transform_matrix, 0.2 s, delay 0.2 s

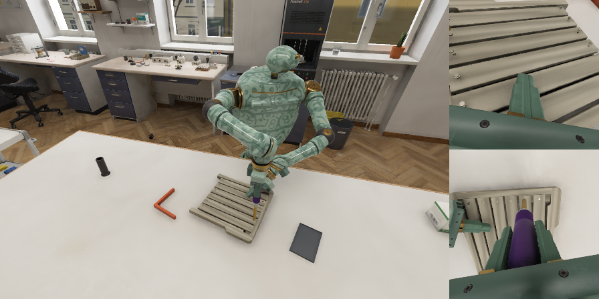R 633 -260 214, 0 1 -100, 86 -52 0, 30. L 497 -239 42, 26 -79 -56, -95 -32 0, 0. Base. Camera 1166 -516 823, -79 18 -58, 22 97 0
right matrix: 0.516 0.857 0.005 0.633 0.857 -0.516 0.009 -0.260 0.010 -0.001 -1.000 0.214; gripper: 0.030
left matrix: 0.176 -0.949 0.264 0.497 -0.527 -0.317 -0.789 -0.239 0.832 0.000 -0.555 0.042; gripper: 0.000
base: 0.000 0.000 0.000

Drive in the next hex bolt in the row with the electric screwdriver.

right matrix: 0.516 0.857 0.004 0.617 0.856 -0.516 0.009 -0.246 0.010 -0.001 -1.000 0.224; gripper: 0.020
left matrix: 0.180 -0.948 0.262 0.497 -0.538 -0.318 -0.781 -0.238 0.824 0.000 -0.567 0.037
